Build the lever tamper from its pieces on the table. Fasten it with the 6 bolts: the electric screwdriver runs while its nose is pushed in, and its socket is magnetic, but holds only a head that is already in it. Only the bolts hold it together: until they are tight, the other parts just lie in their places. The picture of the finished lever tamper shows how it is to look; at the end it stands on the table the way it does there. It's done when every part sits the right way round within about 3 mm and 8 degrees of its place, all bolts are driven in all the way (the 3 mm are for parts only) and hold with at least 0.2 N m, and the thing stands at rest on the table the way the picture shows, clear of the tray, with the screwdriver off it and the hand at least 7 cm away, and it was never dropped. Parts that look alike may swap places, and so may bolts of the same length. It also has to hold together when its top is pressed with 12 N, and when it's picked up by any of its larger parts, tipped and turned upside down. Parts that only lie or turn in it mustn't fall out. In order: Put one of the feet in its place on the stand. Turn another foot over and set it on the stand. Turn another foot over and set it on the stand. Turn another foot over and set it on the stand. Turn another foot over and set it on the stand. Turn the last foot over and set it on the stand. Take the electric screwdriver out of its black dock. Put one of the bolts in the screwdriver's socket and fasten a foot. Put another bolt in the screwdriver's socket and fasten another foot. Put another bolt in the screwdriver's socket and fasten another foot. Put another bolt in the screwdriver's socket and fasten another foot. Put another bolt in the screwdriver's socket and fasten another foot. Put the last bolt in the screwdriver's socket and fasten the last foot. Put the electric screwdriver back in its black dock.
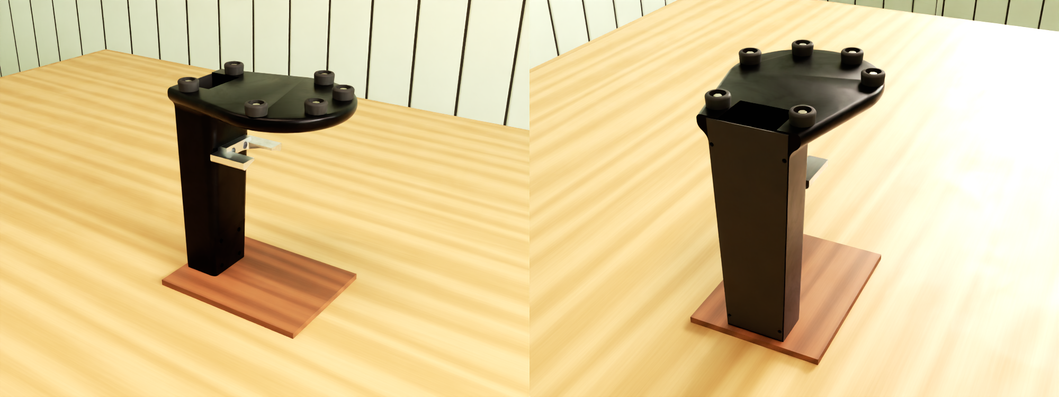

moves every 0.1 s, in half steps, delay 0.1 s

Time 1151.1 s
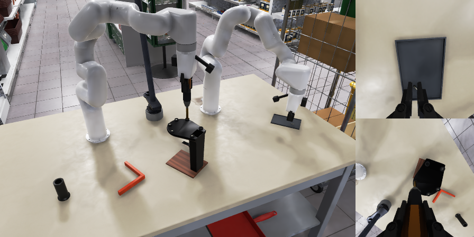C533 R504622498501600501467501406030e407572540 L644701555500600500551500586009e573577598

hold
hold
hold
hold
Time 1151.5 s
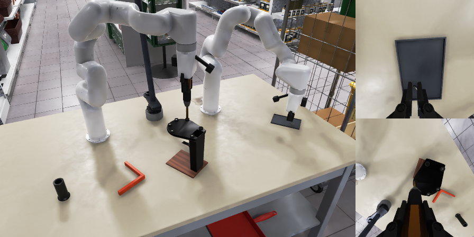C533 R504622498501600501467501406030e407572540 L644701555500600500551500586009e573577598

R500508500
hold
R502508499
hold
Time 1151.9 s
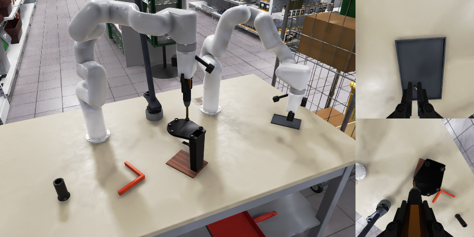C533 R504622498501600501468501405030e407572540 L644701555500600500551500586009e573577598

R501508502
R501508502
hold
hold
hold
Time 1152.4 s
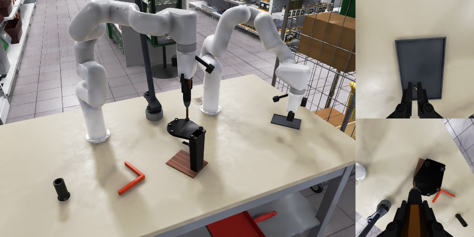C533 R504623498501600501467501406030e407572540 L644701555500600500551500586009e573577598

hold
hold
hold
hold
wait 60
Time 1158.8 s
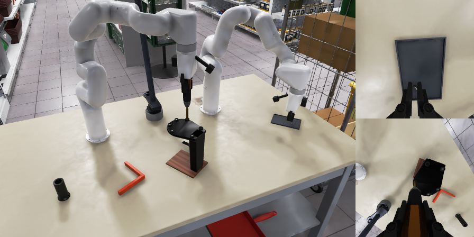C533 R504623498501600501467501406030e407572540 L644701555500600500551500586009e573577598

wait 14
R501506502 L504500499500498500500
R501504502 L511502495500494500500
R501502502 L517504493500490500500
R501498502e497500495 L523508492500488500500
R501494502 L527510491500486500500
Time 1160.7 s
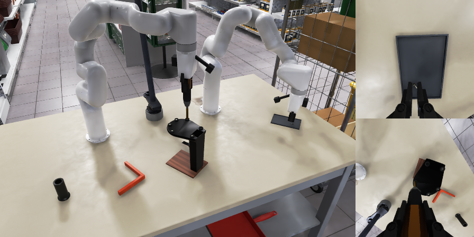C533 R504622498501600500467501406030e407572540 L646701554500600500547500588009e575578598

R501494502 L524512489500488500500
R501488504 L521512492500490500500
R503480503500502500500 L511514495
R505468505500512500500 L506512498
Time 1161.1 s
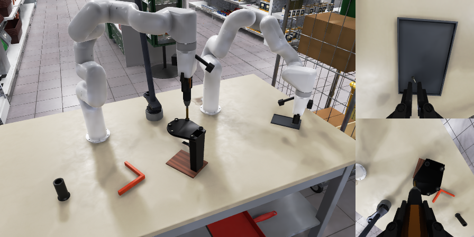C533 R504622498501600500467500406030e407572540 L651704552500600500539500592009e581581598

R508470506501524502500 L502512501
R521464515500542500500 L500508500
R529460523500562500500 L499504498
R534462528500574500500e553524521
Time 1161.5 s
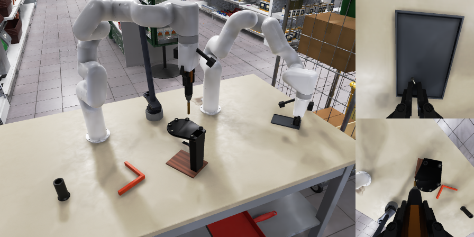C533 R506615500500600500449500414030e412574543 L652706552500600500539500592009e583582598

R537472529501578502500
R537484529500576500500 L500500500
R536494527500570500500
R528496517500554500500
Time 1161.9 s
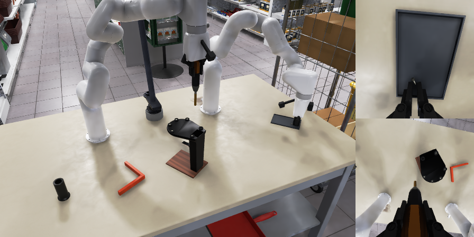C533 R514609507500600500411500454030e424580548 L652707552500600500539500592009e583582598

R518498512502536499500
R510496506500520500500
hold
hold
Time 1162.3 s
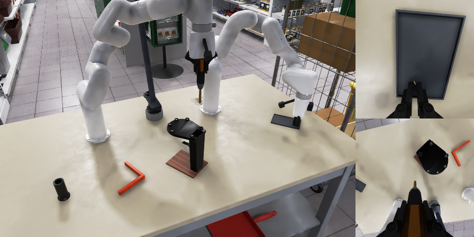C533 R519608510500600500401500483030e429583548 L652707552500600500539500592009e583582598

hold
hold
R500498500
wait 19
L500502500
hold
L500502500
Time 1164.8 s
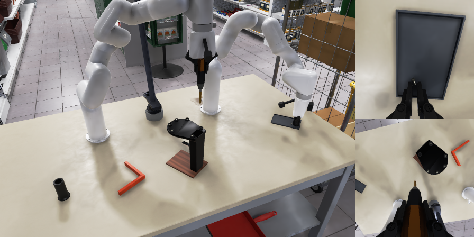C533 R519608510500600500401500483030e430583548 L652707552500600500539500592009e583582598

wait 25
L500502500500498500495
L500502500500498500495
L500502500500500500495
L500502500500500500493
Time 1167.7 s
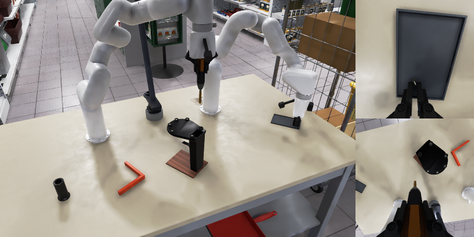C533 R519608510500600500401500483030e430583548 L652707552500600500538500593007e583582598

hold
hold
hold
hold
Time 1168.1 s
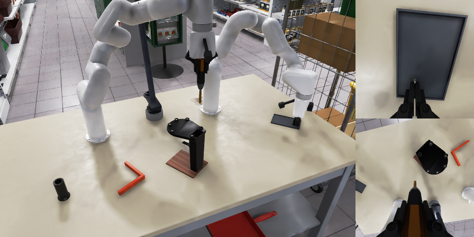C533 R519608510500600500401500483030e430583548 L652707552500600500538500593002e583582598

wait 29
L500498500
L498494501
L498484501
L494476500498500501500
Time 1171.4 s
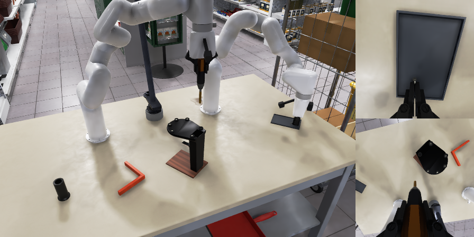C533 R519608510500600500401500483030e430583548 L651706552500600500538500593002e583582598

L482472496497498505500
L464468491497494513500e470482496
L445464482495490520500
L429468474492488525500
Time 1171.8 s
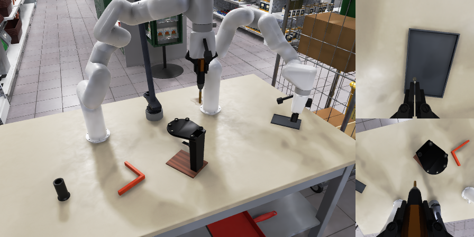C533 R519609510500600500401500483030e430584548 L646699551494600498535504594002e577579598

L413472470490486532500
L406470467491484536500
R500498500499500498500 L407470469491482536500e471488491
L409470469493484535500
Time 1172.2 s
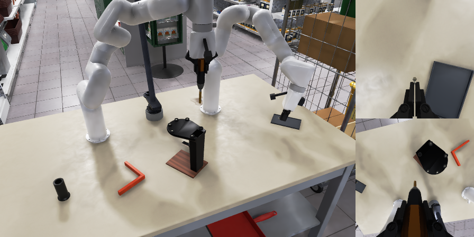C533 R519609510500600500401500483030e430584548 L627693544473596490522516596002e570575598

L409468469493486535500
L401468473495486536500
L396468474496484538500
L401466471496486538500
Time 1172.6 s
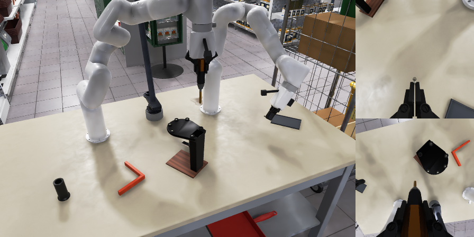C533 R519609510500600500401500483030e429583548 L603685537449584481503524597002e560572595

L403466470496486538500
L407464469498488538500
L407464471498488538500
L405466472498488540500
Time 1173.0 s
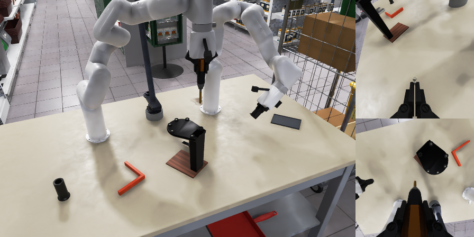C533 R519609510500600500401500483030e429583548 L585679531433569475489525596002e556571592

L402468468500490539500
L402466468501490541500
L406464467500492539500
L410464473500492539500
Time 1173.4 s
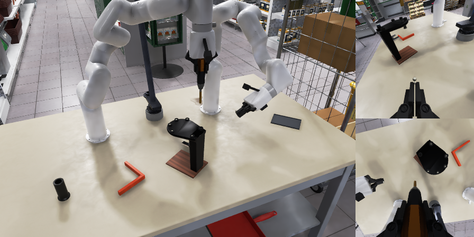C533 R519609510500600500401500483030e429583548 L562670524416545469474518595002e551571589

L410464475502494537500
L406466474502494539500e495500497
L403466472502496539500
L408468473504496536500
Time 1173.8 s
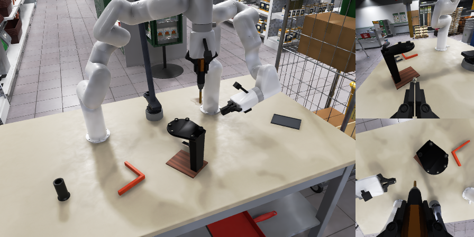C533 R519609510500600500401500483030e429583548 L544664518409524466467509594002e548571588

L415470475502496531500
L426476481502498524500
L446482484500498516500
L463486487e481500497
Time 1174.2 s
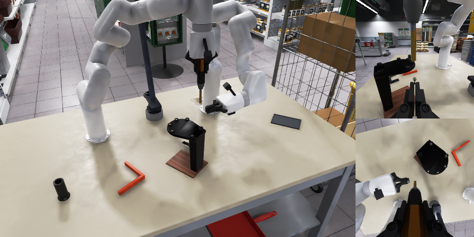C533 R519609510500600500401500483030e429583548 L526657513407505465465501594002e546571586

L475490490501500502500
L484494494
L491498496
L496500499
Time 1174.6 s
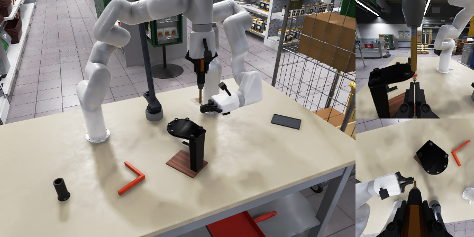C533 R519609510500600500401500483030e429583548 L522656512407504465465500594002e541571586

hold
hold
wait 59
R500500500
R501502502
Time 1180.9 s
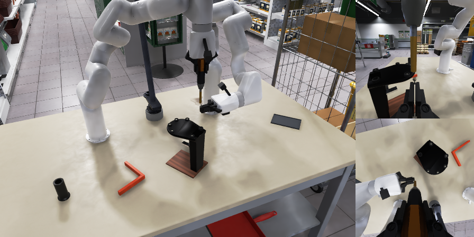C533 R519609510501600500401500483030e429583548 L522656511407504465465500594002e541571586

R499506502
R499508502
R501510502
R503508503
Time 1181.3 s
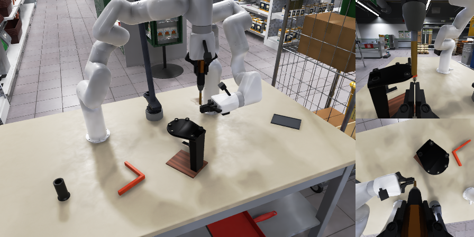C533 R519610510501600500401501483030e428583549 L522656511407504465465500594002e541571586

R502506501
R502506499
hold
R502506499
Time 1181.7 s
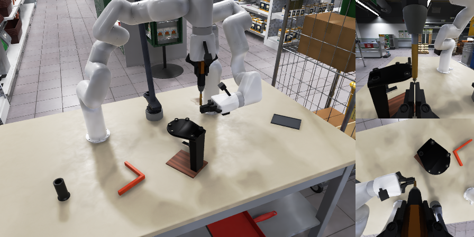C533 R519612510501600500401501483030e428583550 L522657511407505465465500594002e541571586

hold
L500496500
hold
L500496500
hold
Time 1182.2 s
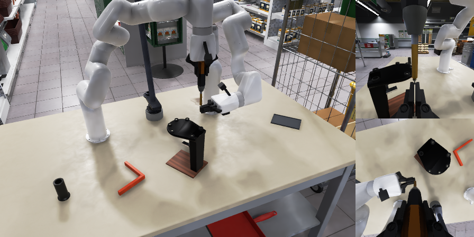C533 R519612510501600500401501483030e428583550 L522656511407505465465500594002e541571586

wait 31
R500504500
R501502502
hold
R500500500501500502500
